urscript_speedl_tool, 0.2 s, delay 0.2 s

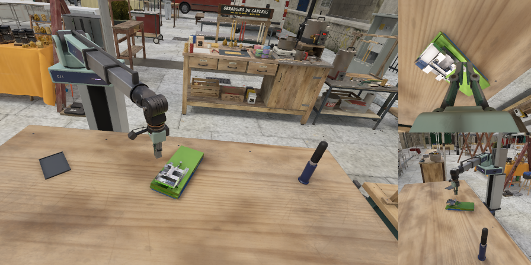R -131 567 642, 0 100 2, -49 -2 87, 6. Base. Camera 686, 4 57 82, 100 -8 0

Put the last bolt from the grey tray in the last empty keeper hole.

speedl(in_tool([-0.160, -0.108, 0.036, 0.02, 0.35, -0.16]), a=5)
rq_move(255)
set_base([0.000, 0.000, 0.00])
